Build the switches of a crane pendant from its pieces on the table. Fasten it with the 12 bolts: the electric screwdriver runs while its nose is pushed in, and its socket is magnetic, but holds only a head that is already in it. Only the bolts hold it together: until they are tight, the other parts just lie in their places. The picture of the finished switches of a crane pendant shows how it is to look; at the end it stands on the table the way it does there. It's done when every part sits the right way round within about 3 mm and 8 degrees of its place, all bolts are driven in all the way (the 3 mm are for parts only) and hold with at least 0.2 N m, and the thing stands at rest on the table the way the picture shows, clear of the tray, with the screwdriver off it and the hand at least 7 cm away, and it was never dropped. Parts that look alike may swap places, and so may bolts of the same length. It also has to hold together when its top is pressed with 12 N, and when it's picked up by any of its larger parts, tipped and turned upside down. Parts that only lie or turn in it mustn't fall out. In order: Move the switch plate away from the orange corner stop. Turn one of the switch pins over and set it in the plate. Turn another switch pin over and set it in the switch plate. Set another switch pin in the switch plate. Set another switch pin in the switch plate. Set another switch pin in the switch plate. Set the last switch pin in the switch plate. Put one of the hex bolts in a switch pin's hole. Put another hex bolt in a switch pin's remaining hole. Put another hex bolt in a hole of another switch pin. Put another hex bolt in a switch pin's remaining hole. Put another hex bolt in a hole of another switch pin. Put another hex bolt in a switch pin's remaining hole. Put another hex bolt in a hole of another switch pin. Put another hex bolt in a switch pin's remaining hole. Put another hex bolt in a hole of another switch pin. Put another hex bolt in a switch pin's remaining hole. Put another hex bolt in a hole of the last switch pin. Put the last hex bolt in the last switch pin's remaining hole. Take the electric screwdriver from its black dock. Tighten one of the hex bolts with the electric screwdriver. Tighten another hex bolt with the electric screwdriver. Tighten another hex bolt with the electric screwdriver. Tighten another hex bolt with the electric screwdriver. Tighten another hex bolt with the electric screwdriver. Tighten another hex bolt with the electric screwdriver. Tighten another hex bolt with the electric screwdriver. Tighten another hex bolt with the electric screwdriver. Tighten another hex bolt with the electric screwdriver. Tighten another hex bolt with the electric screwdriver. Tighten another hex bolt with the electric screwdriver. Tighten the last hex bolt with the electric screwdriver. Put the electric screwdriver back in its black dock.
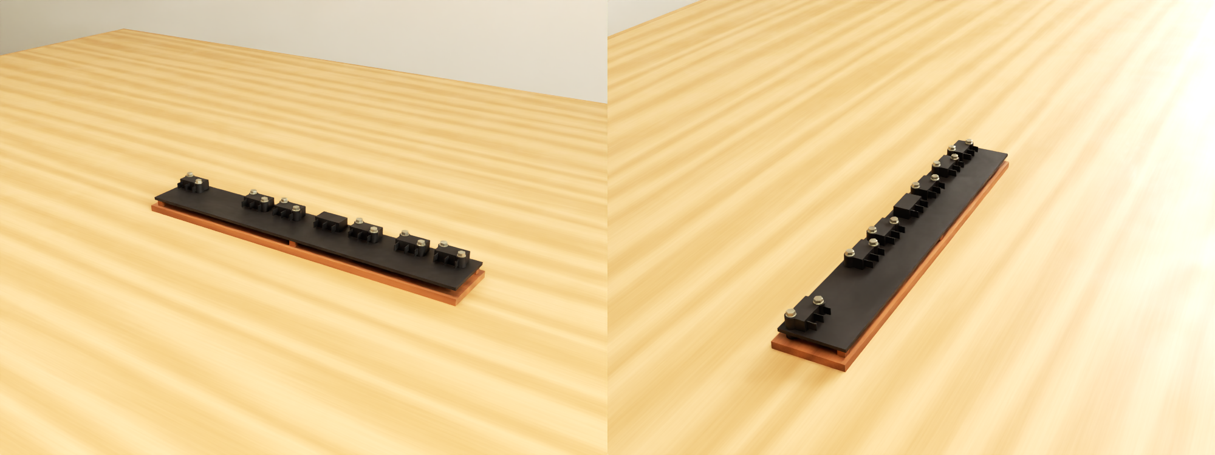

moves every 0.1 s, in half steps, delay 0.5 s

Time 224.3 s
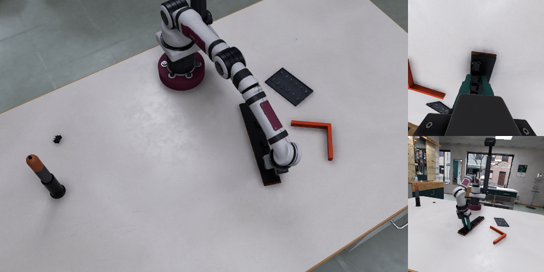C559 R547788396499593538402506483023

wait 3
R500502500
R500504500500500502500
R500504500
R500504500
R500504500
R500504500
R500504500
hold
hold
